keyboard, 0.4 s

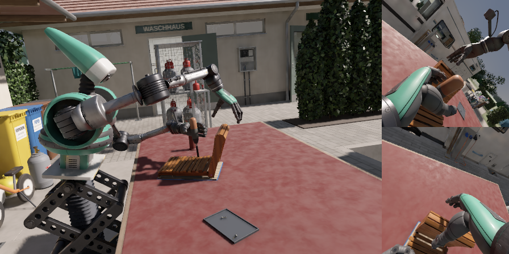R 140 241 1180, -19 97 16, 94 23 -24, 96, tips 15 -12 123, 21 105 124, 4 106 125, -13 106 122, -28 103 103. L -9 299 1229, 10 0 -100, -99 2 -10, 76, tips 15 -2 125, 21 -92 126, 4 -92 125, -12 -93 122, -27 -94 107. Base. Camera 481, -2 22 97, 100 9 0

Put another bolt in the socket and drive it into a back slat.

R> x15 thumb 0 14 1 index 0 -13 1 middle 0 -10 0 ring 0 -10 0 little 0 -10 5 L> x1
